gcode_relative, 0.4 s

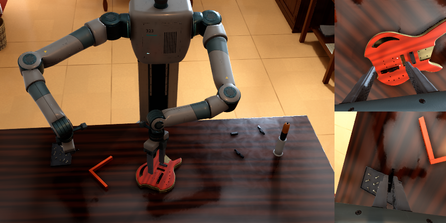R 514 -446 84, -34 -1 -94, 91 23 -34, 11. L 632 -56 85, 15 -1 -99, -78 61 -12, 77. Base. Camera 1805 -134 1547, -72 7 -69, 8 100 3

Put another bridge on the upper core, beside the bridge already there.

T1 G91 G1 X-0.8 Y91.7 Z10.1 A-1.7 B6.8 C-3.3 S0.0
T2 G91 G1 X-44.7 Y-12.5 Z19.3 A4.9 B-8.8 C-13.0 S76.6
